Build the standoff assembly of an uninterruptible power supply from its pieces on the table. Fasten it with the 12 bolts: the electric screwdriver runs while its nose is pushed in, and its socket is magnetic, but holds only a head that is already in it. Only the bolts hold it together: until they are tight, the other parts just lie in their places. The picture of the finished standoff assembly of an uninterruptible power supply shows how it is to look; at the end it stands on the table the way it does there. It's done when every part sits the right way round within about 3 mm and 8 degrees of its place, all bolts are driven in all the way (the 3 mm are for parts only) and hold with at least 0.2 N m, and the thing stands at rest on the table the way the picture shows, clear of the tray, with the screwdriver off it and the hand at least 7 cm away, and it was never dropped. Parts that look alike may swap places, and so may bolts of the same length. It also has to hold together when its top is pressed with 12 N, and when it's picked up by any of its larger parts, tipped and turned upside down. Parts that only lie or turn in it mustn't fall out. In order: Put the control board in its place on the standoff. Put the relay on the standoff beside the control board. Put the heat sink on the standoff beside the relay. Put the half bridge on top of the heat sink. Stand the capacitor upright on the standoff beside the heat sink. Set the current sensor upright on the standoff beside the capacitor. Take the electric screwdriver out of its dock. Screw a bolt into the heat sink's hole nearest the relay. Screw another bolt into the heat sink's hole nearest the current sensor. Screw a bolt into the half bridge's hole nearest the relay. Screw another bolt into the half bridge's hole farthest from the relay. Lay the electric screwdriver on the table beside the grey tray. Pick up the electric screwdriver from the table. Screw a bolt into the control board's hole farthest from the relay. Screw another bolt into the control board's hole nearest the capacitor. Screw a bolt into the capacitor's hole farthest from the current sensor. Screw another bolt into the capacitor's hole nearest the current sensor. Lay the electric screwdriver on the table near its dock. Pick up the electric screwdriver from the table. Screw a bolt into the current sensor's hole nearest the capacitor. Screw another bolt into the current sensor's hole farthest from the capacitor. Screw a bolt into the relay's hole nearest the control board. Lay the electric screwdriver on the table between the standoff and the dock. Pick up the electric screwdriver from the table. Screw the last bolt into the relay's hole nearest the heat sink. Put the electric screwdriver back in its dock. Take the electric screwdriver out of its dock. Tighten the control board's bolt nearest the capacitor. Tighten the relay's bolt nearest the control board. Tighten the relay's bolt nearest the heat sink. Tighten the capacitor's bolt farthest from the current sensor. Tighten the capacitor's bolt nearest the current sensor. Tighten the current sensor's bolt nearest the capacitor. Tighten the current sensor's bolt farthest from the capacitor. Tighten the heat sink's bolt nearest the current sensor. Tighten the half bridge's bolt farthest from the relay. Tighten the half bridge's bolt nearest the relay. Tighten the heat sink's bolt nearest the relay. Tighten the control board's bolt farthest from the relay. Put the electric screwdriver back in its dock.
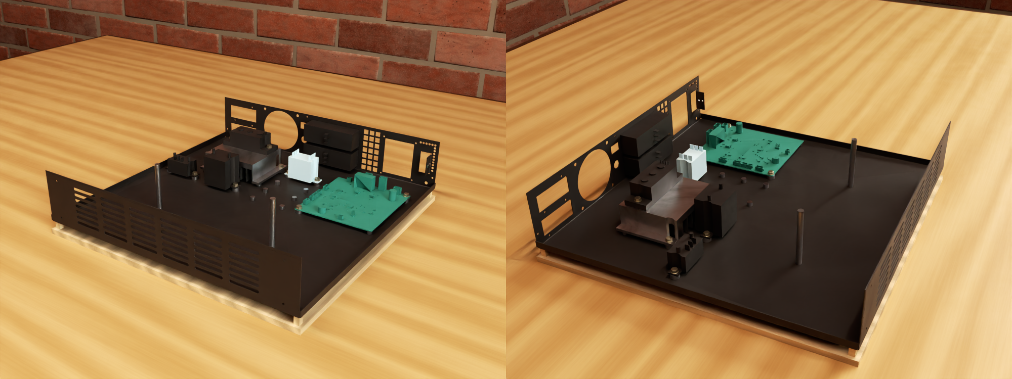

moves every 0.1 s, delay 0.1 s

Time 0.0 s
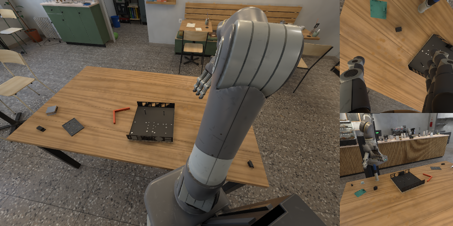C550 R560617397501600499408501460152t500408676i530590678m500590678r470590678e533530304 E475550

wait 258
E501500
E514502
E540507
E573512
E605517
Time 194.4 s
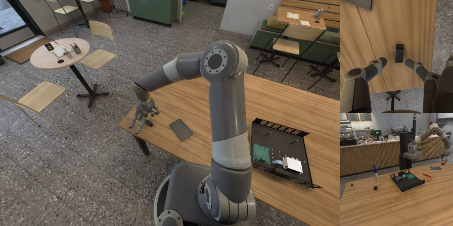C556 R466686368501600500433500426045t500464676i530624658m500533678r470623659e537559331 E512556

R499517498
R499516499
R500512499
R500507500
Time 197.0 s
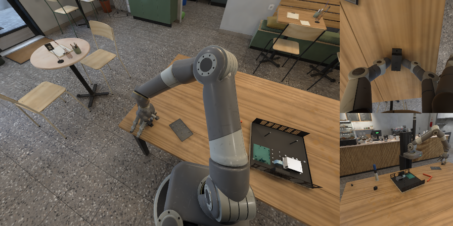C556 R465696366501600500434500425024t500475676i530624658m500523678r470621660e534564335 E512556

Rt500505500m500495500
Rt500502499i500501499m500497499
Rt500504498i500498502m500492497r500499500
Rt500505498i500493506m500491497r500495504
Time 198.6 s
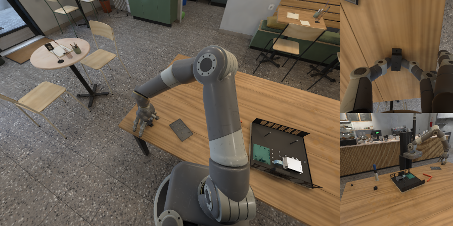C556 R465696366501600500434500425019t500477676i530604672m500520678r470601674e534564335 E512556

Ri500496502
Ri500495502r500497501
R500497500i500495502r500497501
R500494500i500495502
R502487500500501500500i500495502r500498501
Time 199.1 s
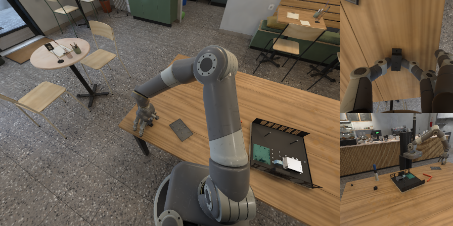C556 R465695366501600500434500425019t500477676i530598675m500520678r470596676e534564334 E512556

R504479501500503500500
R509472502500506500500i500498501
R514470503500509500500r500499500e515483487
R522473505500515500500
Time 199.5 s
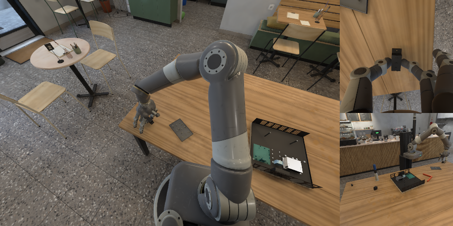C556 R469683367500600500427500431019t500477676i530595676m500520678r470595676e539556329 E512556

R531479508499522500500
R538488510499527500500
R543495513499529499500
R545499513499531499500
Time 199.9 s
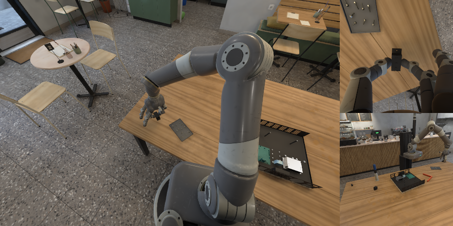C556 R484677371500600499407500464019t500477676i530595676m500520678r470594676e547550323 E512556

R545500513500532500500
R545500512500531500500
R545500511499531499500
R544499510499531499500
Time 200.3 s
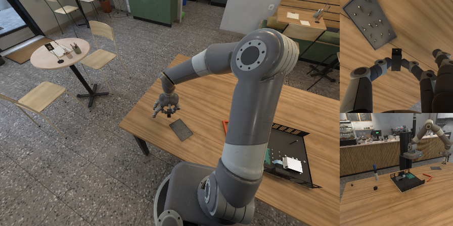C556 R502677376500600499400500506019t500477676i530595676m500520678r470594676e552547319 E512556

R544498508500531500500
R546498505500532500500
R546499502500532499500
R545500500500531499500
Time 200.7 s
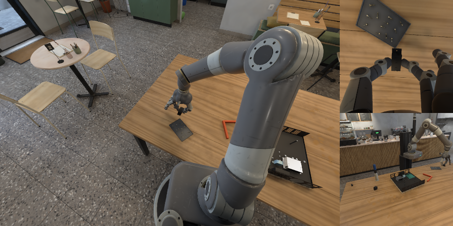C556 R524677378499600498418500558019t500477676i530595676m500520678r470594676e558543313 E512556

R545500499499531500500
R545501498499531500500e513497491
R545501499500531499500
R545500498500531499500
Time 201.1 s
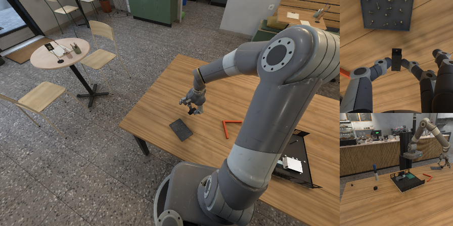C556 R542677378499600498449501586019t500477676i530595676m500520678r470594676e562541310 E512556

R545499497500531499500
R545499496500532500500
R545499494499532500500
R544501490499531499500
